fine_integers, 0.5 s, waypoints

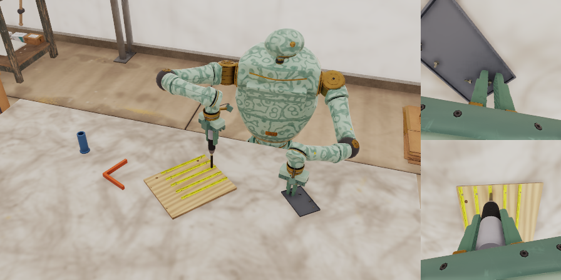R 494 -231 174, -1 1 -100, 56 83 0, 30. L 567 122 15, 1 0 -100, -30 -96 -1, 11. Base. Camera 1832 58 1240, -77 -17 -61, -22 98 0
49401,-23125,17440,-9110,-29957,-73,3039,56655,12197,1514,-31029,4692,-180,1142,0,0,0

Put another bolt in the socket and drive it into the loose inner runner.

49377,-23027,17335,-9113,-29965,-68,2072,56616,12214,1446,-31030,4688,-170,32,2,2,2
